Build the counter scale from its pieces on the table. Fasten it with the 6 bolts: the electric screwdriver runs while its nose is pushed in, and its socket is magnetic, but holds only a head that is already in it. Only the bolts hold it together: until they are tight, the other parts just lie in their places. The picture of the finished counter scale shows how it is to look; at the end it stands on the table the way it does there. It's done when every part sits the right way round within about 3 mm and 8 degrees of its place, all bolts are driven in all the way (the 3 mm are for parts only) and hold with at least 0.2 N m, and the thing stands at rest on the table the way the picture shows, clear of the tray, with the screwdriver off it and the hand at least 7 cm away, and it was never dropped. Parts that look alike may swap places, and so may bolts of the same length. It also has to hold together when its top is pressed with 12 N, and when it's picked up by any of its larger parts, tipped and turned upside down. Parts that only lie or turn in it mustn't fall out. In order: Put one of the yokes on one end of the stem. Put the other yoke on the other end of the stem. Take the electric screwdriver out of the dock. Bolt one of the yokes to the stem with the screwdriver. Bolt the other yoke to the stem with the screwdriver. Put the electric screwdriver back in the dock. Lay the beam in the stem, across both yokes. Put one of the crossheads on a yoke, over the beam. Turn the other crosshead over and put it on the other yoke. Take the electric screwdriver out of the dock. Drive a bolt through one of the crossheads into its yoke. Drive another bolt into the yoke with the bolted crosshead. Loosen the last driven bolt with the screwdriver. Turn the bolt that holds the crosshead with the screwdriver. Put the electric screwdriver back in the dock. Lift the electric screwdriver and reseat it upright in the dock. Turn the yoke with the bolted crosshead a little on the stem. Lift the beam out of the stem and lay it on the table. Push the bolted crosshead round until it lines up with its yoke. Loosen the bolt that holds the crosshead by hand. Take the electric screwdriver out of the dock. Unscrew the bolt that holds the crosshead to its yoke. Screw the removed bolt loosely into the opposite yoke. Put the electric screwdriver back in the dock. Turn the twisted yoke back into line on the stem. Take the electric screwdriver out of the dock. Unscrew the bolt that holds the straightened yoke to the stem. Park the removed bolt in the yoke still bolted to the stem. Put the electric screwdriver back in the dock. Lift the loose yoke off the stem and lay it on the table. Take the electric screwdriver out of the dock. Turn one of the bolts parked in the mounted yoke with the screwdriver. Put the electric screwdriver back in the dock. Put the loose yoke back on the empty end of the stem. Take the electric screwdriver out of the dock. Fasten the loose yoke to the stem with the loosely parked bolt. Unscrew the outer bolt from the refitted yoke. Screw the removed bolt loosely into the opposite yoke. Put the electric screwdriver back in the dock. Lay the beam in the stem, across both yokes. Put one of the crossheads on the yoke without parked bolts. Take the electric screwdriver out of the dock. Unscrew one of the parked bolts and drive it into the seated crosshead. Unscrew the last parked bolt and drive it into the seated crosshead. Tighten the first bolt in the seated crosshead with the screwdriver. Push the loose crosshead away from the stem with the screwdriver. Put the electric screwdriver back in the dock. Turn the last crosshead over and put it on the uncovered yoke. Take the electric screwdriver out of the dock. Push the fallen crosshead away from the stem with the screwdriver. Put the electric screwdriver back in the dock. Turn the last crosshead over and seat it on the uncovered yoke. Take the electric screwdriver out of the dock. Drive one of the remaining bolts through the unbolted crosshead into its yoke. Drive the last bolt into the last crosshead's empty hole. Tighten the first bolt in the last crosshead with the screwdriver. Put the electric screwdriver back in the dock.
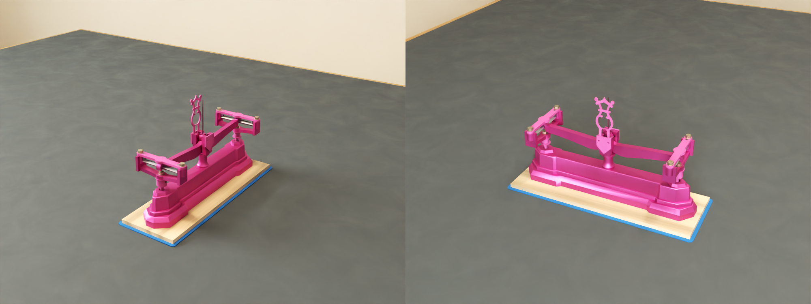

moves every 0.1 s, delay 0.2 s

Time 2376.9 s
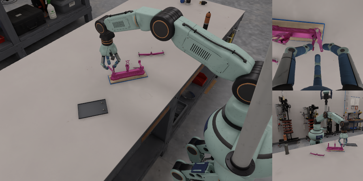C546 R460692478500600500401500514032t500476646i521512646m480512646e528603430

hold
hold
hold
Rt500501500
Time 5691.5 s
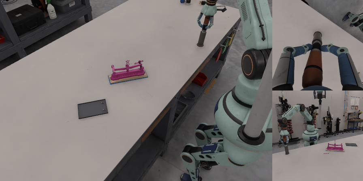C546 R609676560501600502441503420027t500474645i516509642m484510643e608574481

Ri515508503m482509503
Rt500494501i511507503m488507503
Ri506503502
Rt500500501i503502501m499501501
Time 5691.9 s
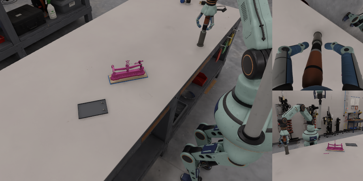C546 R609676560501600502441503420053t500463646i529516645m470517645e608574481

hold
Rt500499500
hold
R500498500
R500495500
R500490500
R500484500
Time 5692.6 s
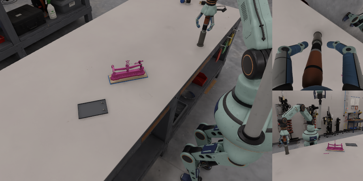C546 R609676560501600502441503420060t500462646i533519646m467519647e608574481

R500476500
R500469500
R500464500
R500460500
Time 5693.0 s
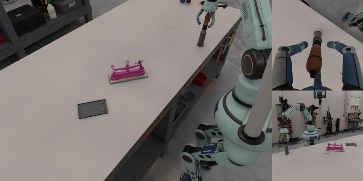C546 R609667560501600503441503420060t500462646i533519646m467519647e609570478

R500463501
R500470501
R500478501
R499485500
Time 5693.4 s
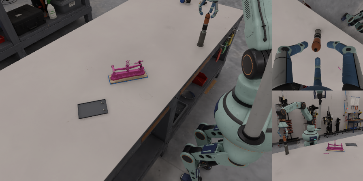C546 R609651560501600503441503420060t500462646i533519646m467519647e609566474

R499493499
hold
hold
hold
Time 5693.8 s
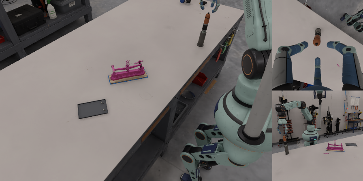C546 R609646560501600502441503420060t500462646i533519646m467519647e609565473

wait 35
Rt500498501i502501501m498501501
Rt500487503i511506503m489506503
Rt500473504i524514504m475514503
Rt500467501i532519500m468518500
Rt500473498i527515497m473515497
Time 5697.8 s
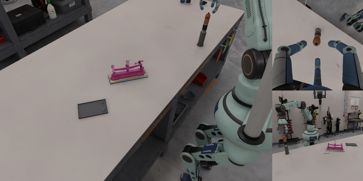C546 R609646560501600502441503420087t500447650i544526650m456526650e609565474

Rt500482496i515509496m485509496
Rt500490497
hold
Rt500500499
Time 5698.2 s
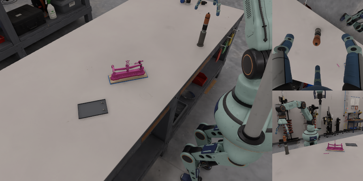C546 R609646560501600502441503420142t500418647i570541647m430541647e609565474

Rt500501500
hold
hold
R500500500500501500500t500506500i494496500m505497500
R500499500500504500500t500510500i491495500
